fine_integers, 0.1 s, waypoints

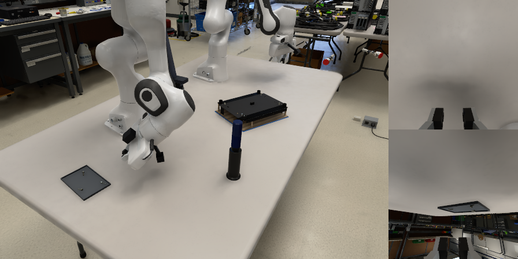R 249 -610 841, -60 -45 -66, 65 -76 -8, 13. L 401 501 891, 0 1 -100, -34 -94 -1, 24. Camera 842 -1113 1375, -47 72 -51, 84 54 -1
24949,-60993,84105,24932,9711,-11716,1342,40080,50083,89139,-30877,5418,-48,2448

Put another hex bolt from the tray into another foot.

21907,-68331,83422,25620,7063,-12513,1342,40077,50065,89170,-30881,5500,-82,2448
